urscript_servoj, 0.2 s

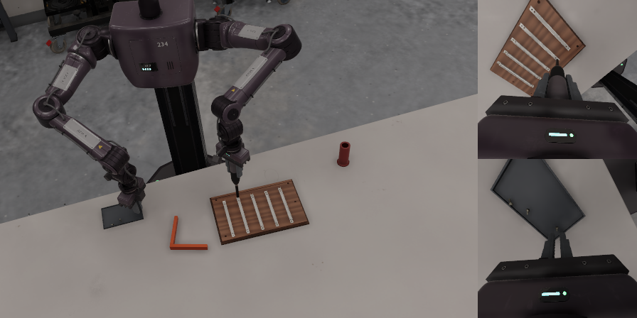R joints 75 28 -99 84 -72 -11 78, 488 -117 795, 0 2 -100, -91 40 0, 10. L joints 117 49 -128 108 -68 11 106, 463 250 938, 1 -1 -100, -65 -76 0, 31. Torso joints 739. Base. Camera 1642 324 2324, -66 -3 -75, 3 100 -7
servoj([1.3132, 0.4965, -1.7272, 1.4600, -1.2531, -0.1917, 1.3631]) # right
rq_move(232) # right
servoj([2.0367, 0.8494, -2.2381, 1.8898, -1.1799, 0.1871, 1.8482]) # left
rq_move(182) # left
set_torso([0.739])
set_base([0.000, 0.000, 0.0000])

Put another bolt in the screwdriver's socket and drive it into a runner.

servoj([1.3113, 0.5045, -1.7279, 1.4673, -1.2508, -0.1943, 1.3619]) # right
servoj([2.0373, 0.8514, -2.2376, 1.8939, -1.1807, 0.1857, 1.8499]) # left
rq_move(255) # left
set_base([0.000, 0.000, 0.0002])
